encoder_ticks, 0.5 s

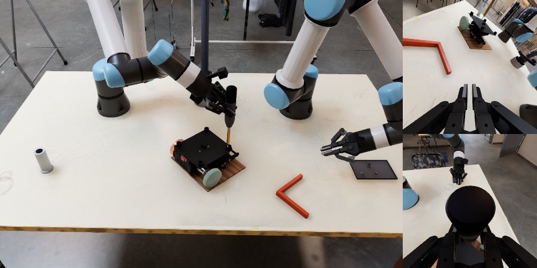R joints 25 6 115 157 50 -41, 455 83 295, 14 77 -62, 98 -18 1, 33. L joints -45 15 117 78 61 56, 446 446 108, -15 -84 -52, -85 -16 50, 8. Camera 1334 13 937, -76 -2 -65, -2 100 0
2334,2115,3355,3836,2622,1576,33,1541,2216,3380,2938,2736,2688,8

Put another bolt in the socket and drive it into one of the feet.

2190,2022,3433,3699,2549,1404,23,1521,2144,3412,3165,2875,3071,9
